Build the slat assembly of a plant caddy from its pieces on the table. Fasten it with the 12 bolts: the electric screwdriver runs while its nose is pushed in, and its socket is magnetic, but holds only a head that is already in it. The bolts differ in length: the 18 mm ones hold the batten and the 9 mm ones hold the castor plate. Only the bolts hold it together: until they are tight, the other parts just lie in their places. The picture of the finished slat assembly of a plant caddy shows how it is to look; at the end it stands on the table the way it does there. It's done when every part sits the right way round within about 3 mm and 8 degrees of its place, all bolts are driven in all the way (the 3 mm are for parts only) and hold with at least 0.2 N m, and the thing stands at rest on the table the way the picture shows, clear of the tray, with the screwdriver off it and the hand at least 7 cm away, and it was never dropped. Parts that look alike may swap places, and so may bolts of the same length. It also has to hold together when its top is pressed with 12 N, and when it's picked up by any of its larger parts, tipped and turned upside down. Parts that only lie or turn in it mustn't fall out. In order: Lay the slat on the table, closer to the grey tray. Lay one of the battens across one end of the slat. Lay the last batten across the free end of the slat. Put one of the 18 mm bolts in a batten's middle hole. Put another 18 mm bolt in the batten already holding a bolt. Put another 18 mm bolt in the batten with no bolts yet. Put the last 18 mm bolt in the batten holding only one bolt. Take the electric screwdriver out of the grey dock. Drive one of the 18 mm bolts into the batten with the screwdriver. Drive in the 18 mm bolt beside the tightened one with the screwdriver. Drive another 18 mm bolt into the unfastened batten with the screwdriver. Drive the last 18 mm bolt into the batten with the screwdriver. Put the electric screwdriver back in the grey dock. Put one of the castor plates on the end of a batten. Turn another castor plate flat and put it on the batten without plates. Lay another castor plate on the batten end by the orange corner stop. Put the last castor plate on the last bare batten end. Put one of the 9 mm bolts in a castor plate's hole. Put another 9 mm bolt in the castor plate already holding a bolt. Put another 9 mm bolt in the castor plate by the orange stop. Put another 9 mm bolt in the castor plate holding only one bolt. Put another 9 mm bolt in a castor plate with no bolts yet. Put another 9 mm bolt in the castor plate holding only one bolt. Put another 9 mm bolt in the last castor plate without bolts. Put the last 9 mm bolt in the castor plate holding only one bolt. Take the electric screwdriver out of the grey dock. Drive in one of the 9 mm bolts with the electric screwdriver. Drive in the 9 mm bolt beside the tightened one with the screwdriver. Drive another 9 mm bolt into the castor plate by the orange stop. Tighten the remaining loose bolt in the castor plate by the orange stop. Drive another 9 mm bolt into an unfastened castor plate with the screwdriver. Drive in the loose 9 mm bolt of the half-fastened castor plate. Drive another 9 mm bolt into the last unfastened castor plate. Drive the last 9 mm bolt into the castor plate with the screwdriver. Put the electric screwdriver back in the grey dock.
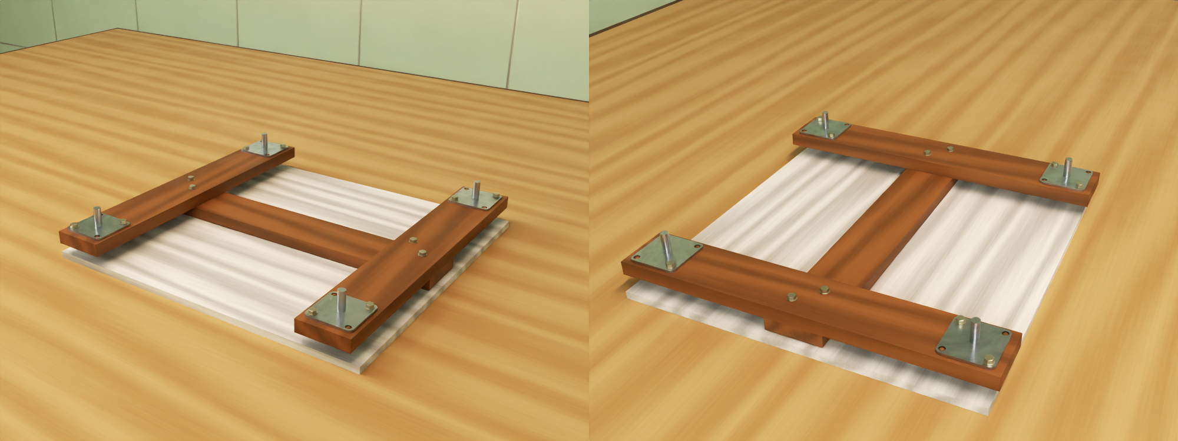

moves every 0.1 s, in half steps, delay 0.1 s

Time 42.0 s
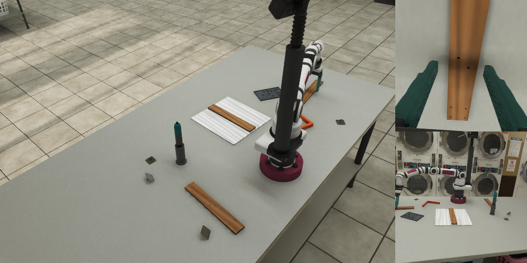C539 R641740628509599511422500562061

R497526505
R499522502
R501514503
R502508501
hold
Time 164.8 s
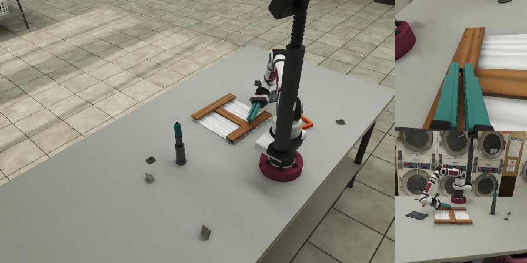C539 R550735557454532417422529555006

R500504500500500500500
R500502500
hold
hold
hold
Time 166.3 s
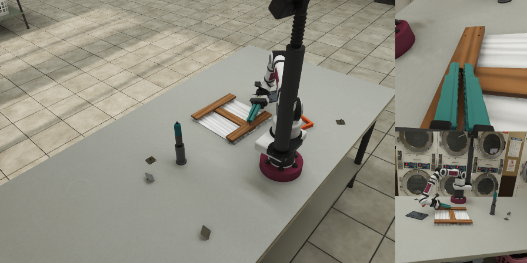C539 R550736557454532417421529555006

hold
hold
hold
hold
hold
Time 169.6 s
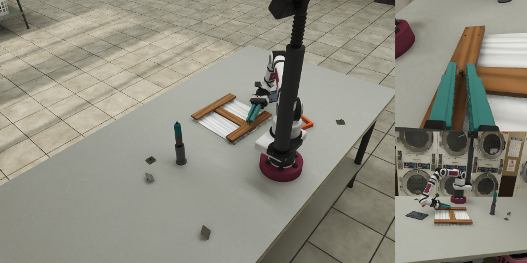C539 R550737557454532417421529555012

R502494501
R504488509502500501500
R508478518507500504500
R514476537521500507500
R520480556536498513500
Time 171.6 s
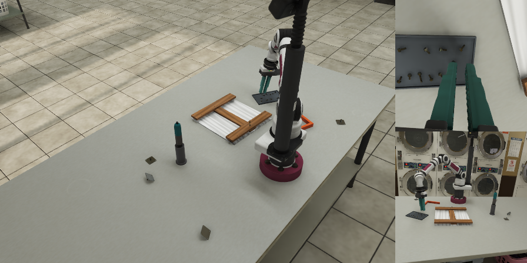C539 R575734616486599503404487475011

R518506530514484487500
R508504514507494492500
R503502504
hold
hold
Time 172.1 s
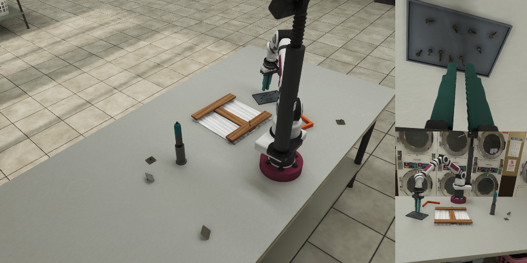C539 R579735624494599512408500461011

hold
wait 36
R504500502
R508500507496502498500
R518500517490506497497
R529500530483510493506
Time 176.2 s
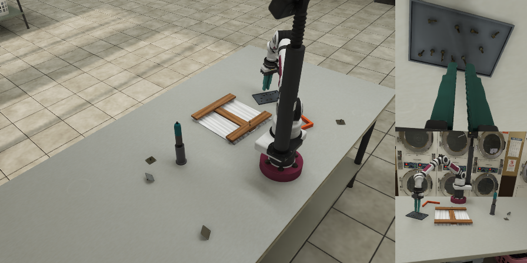C539 R580735624495599511408500462011

R531500531483512493500
R524502522488510493500
R514504512
R506502506
hold
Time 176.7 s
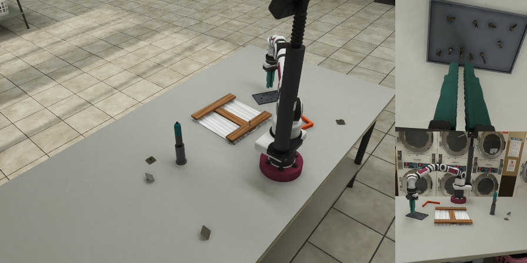C539 R586735630500600500405500468007

R499500502500500500500
hold
R500500500
hold
hold
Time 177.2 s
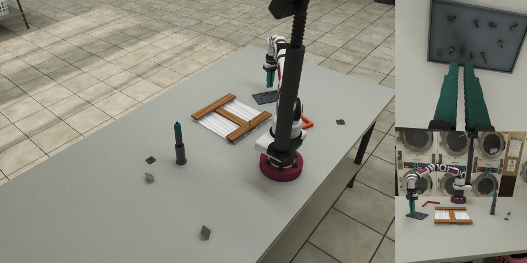C539 R586735630500600500405500468007

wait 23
R500502500
R500504500
R500510500
R499524502
R499534502
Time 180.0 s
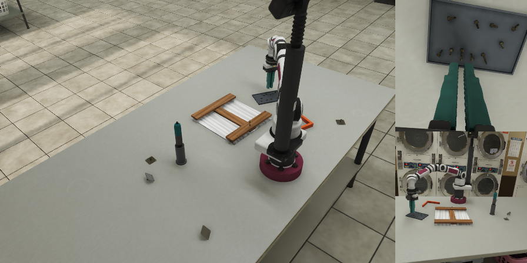C539 R586737630500600500405500468007

R500536500
R500530500
R500524500
R500518500
R500512500
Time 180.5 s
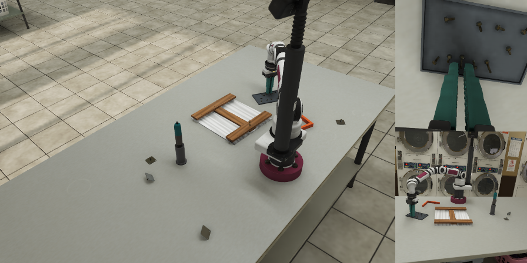C539 R586745630500600500405500468007

hold
R500504500500500500493
hold
hold
hold
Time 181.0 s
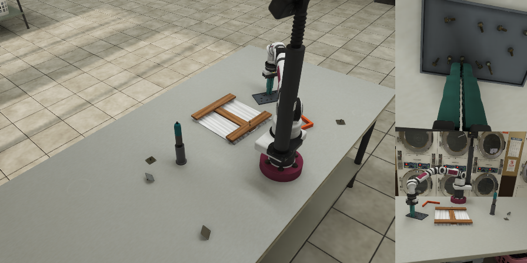C539 R586745630500600500405500468002

hold
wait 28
R500500500
R500496500
R504486500500494500500
R513474500500484500500
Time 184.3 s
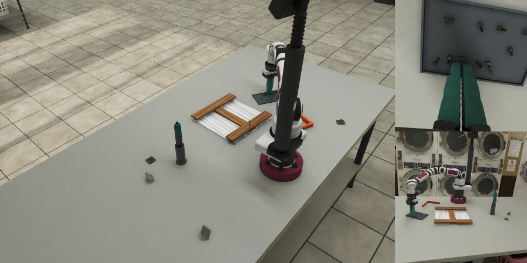C539 R586745630500600500405500468002

R530468500500468500500
R543470501500452500500
R552480501500440500500
R556490501500434500500
R556506501501434498500
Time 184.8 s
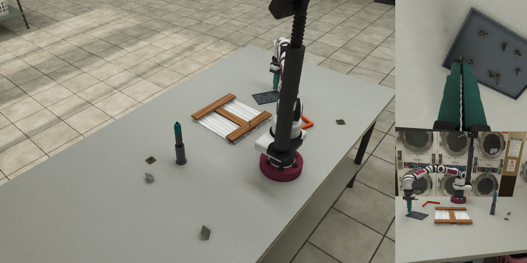C539 R595738630499600500424499435002

R554522502501436498500
R545528502501446498500
R533526502500462500500
R519522503501478498500
R508520502
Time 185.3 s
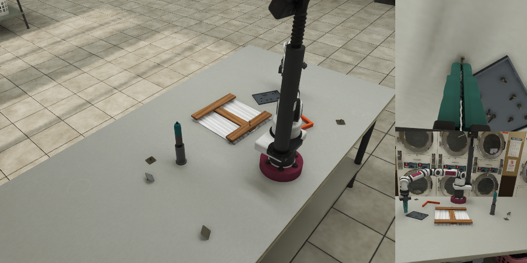C539 R606744630499600500461499408002

R502516501500498500500
hold
R500504500
hold
hold
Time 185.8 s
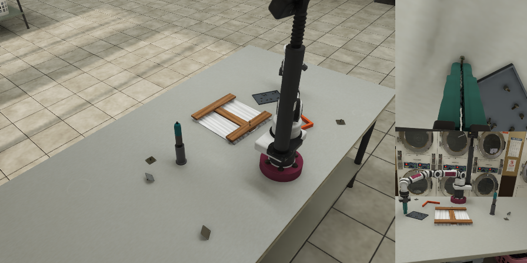C539 R607746630500600500463500407002

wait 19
R500502500500500500514
R500502500500500500509
hold
hold
hold
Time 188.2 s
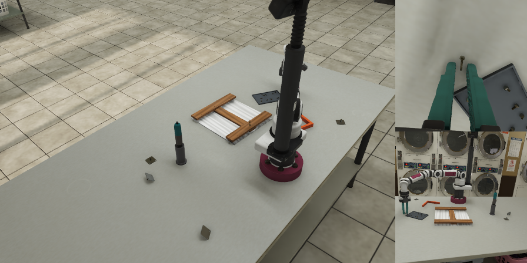C539 R607746630500600500463500407011

hold
R500500500
R500496500
R501484498503500504500
R506468497504500509500
R512458495507500517505
R517458493509500525500
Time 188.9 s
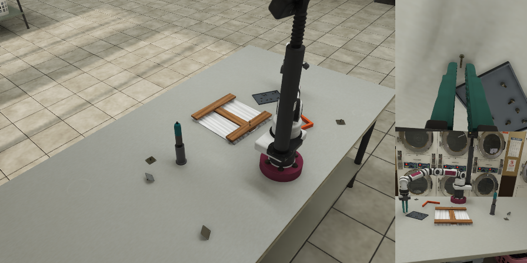C539 R608742630496600502463500407011

R517464493510500524500
R512478495507500517497
R506490497501500510500
hold
hold
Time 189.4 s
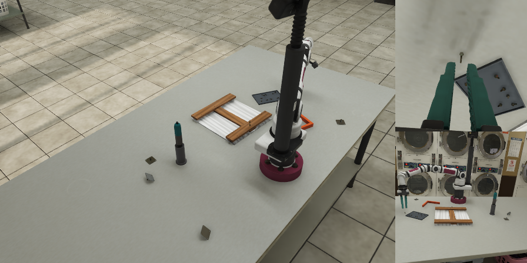C539 R611736629480598508463500407013

hold
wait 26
R500502500
R500506500
R500516500
R503528499
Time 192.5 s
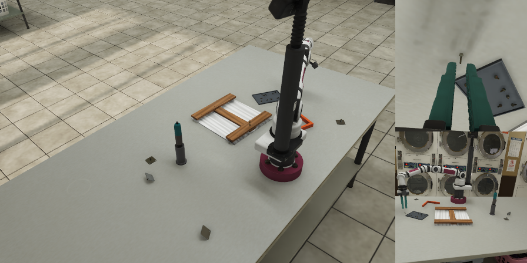C539 R611737629480598508463500407013

R503534499503500499500
R501532498
R500528500
R500522500
R499516502
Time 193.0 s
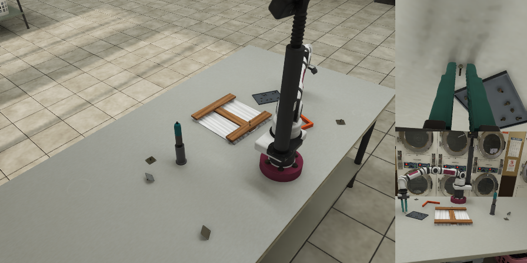C539 R611744629481598508463501407013

R499508502
hold
R500502500500500500487
hold
hold
hold
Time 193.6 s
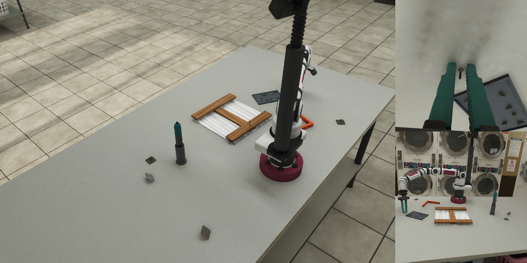C539 R611746629481598508463501407010

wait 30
R500498500
R500492500
R499476502
R494456499499498497500
R479452497497492494500
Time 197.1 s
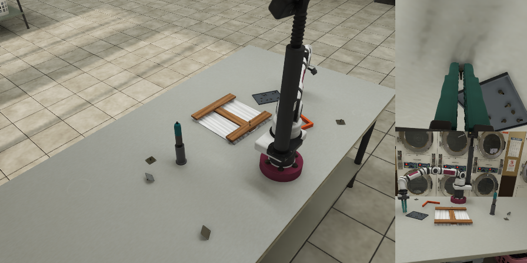C539 R611744629481598509463501407006

R453464495496484486500
R427478492495476479500
R409482487495470475500
R402482483495464472500
R399482481494462469500
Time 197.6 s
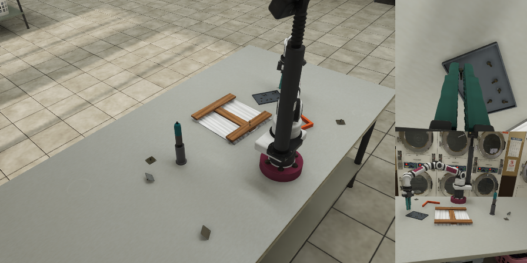C539 R597735627494600504478503403006

R397484480496460466500
R398484479497458464500
R401486478495460463500
R403488477495462463500
R404490475498464462500
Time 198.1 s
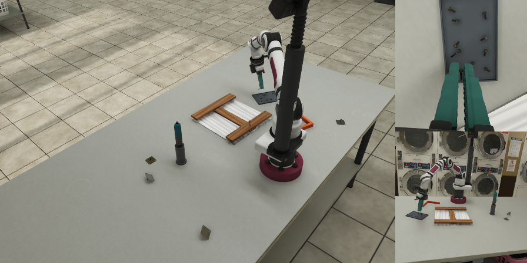C539 R571731622524597504514500401006

R403492473500466462500
R403494470503470461500
R402498467507476463500
R400502466510480465500
R401504464514482466500
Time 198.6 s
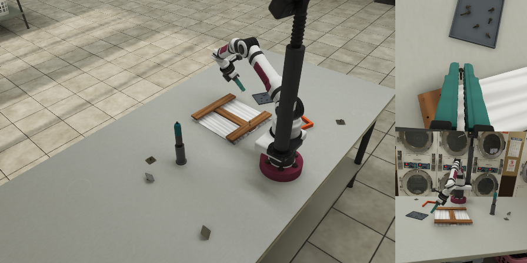C539 R546729615553583516540492409006

R402506463519486469500
R403506461525488475500
R409506462527490480500
R420506463526492487500
R438508471521496491500
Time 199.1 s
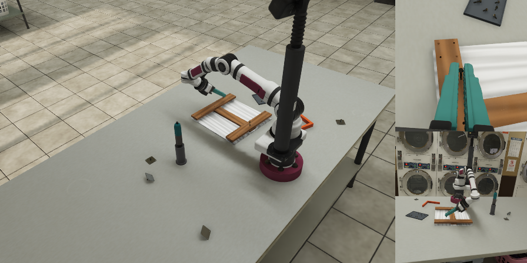C539 R521730605569562537550496413006

R461506483515498494500
R483504493
R494502499
hold
hold
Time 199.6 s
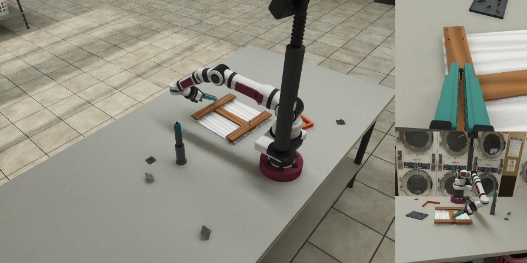C539 R512731601571554545551503414006

hold
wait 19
R500502500502500501500
R502506501504500505500
R501510503506502506500
R499512502505502507500
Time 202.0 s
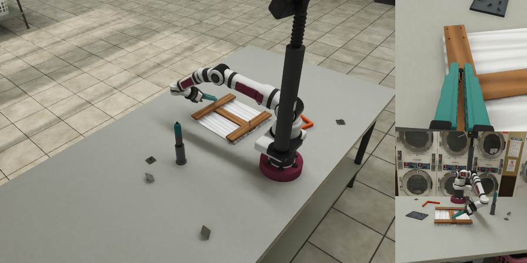C539 R512732601570555545551506414006

R499512502
R499508502
R499506502
R500504500
R500502500501500498500
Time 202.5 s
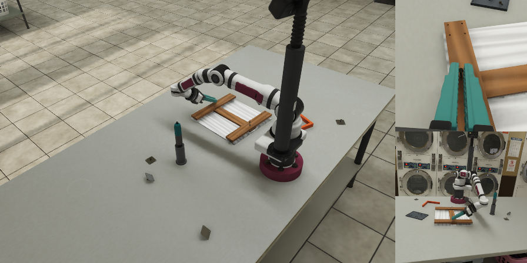C539 R512735602569556546550509414006

R500502500505500496500
R500502500507500490500
R498500499511500483500
R496500500511500479500
R496502500512500477500
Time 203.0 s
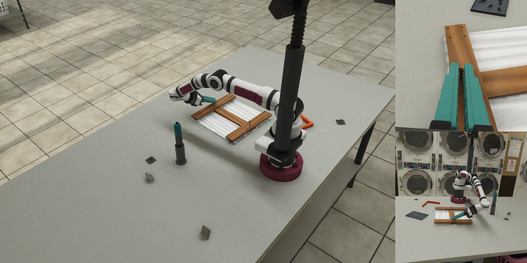C539 R512735602574547549550509414006

R496502498512498482500
R498502499509498487500
R500502500
R500504500502500496500
R500504500
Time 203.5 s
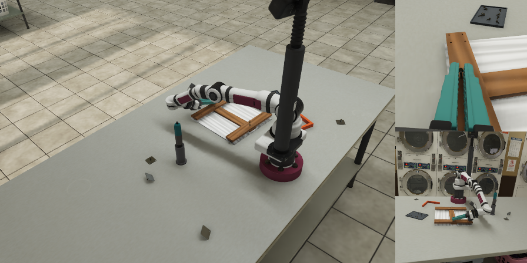C539 R511735602578535552552509415006

R500506500
hold
hold
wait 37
R500500500500500500515
R500500500500500500504
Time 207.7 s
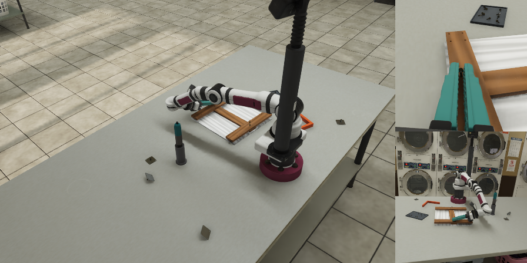C539 R511736601579534552552509415006

hold
R499496497
R497492496
R501482498503504504500
R508476502508508511500
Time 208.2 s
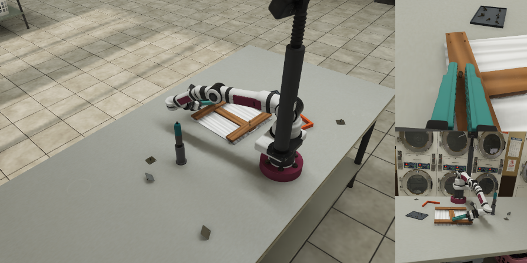C539 R511735601578534552552509415010

R523478508514518524500
R540484515523528533500
R550488520530536541500
R554490522532540545500
R555494521535542544500
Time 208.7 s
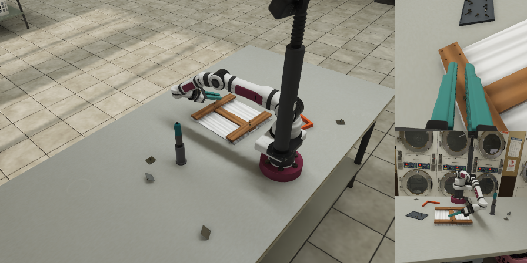C539 R519731605578546542527537411010

R553496520535544544500
R549498520536546542500
R545496518534548541500
R543496517534550539500
R544496515535552537500
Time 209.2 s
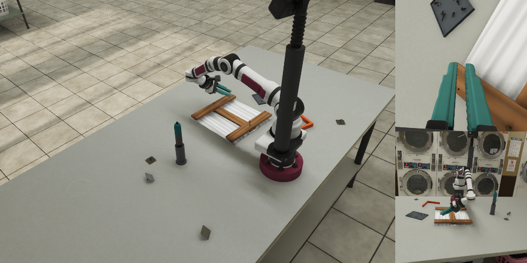C539 R532730610572563529473564428010

R544498515534552534500
R542498516534554534503
R540500515532554533500
R538502514530556532500
R537502511528558531495
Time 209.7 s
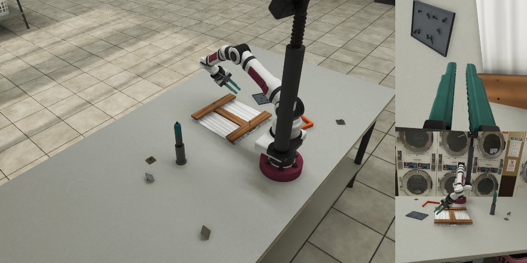C539 R543730614561577518428564472013

R536502513529558530500
R536502513529560527500
R535504512527560526500
R535504512524562527500
R536504513523562524500
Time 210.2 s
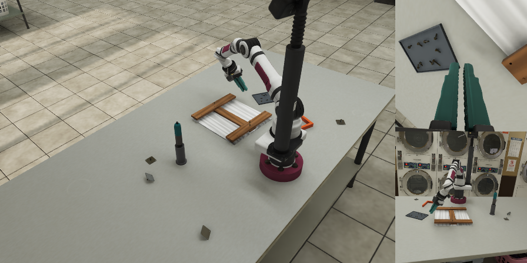C539 R552730617548587510415544529006

R536504513522564523500
R535506510520564522500
R535506510521564520500
R534506509519566519500
R534506509517566518500
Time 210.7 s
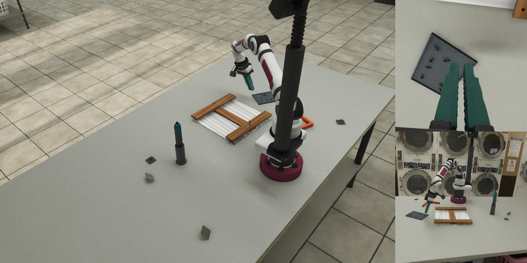C539 R562732620533594503441518579006

R533504511516566518500
R533504511514566517500
R534506509514568517500
R532506508512568516500
R532506508510568515500
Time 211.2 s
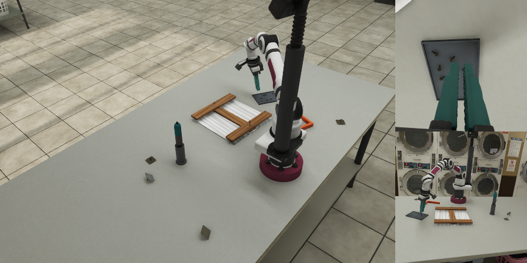C539 R570733622519598500496501600006

R534506509510568515500
R535506507508568514500
R535506507507570513500
R535506507504568514500
R531506510503562511500
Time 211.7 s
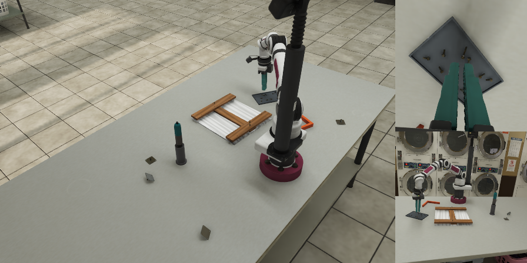C539 R579735624506600499555498583006

R525504509504552509500
R516504504502534505500
R510502503501518503500
hold
R502500501
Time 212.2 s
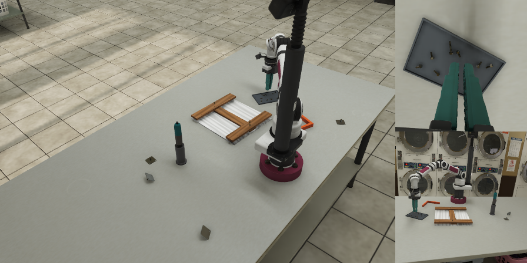C539 R584736625500600499580501560006

hold
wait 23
R500500500500500500503
R500502500500498500500
R500506500500492500500
R500514500500478500500
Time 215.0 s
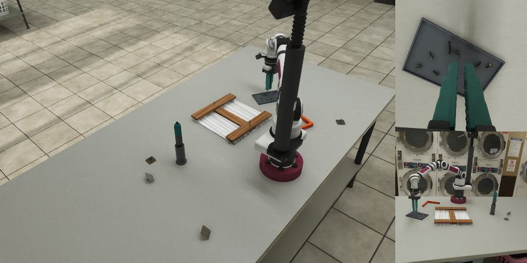C539 R584736625500600499579500561008

R498520499500464500500
R499526497500454500500
R501528498500452500500
R501526498500460500500
R498522499500470500500
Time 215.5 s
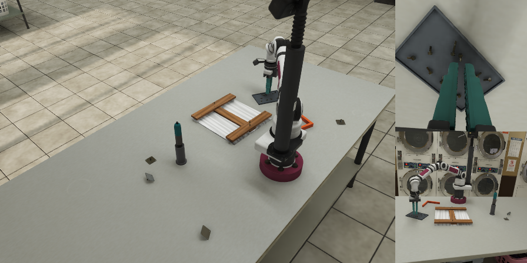C539 R584742625500600499553500585008

R498518499500484500500
R499514502500494500500
R499510502
R500506500502500501492
hold
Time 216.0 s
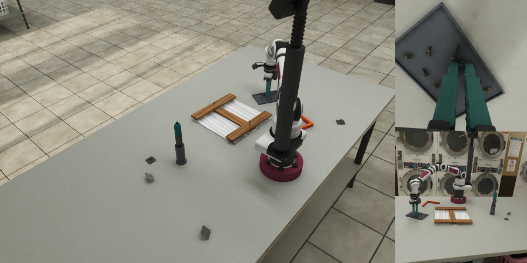C539 R584745625500600499544500590008

R500502500500500500500
hold
hold
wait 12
R500500500
R501496498
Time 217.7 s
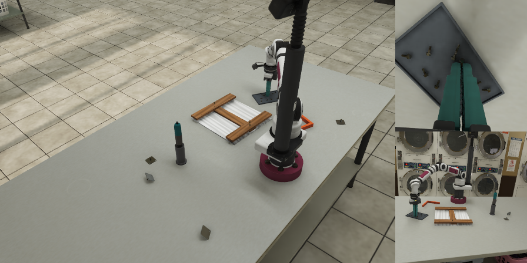C539 R584745625500600500544500590002

R505490496
R514486492
R519492490
R515504492
R509514496
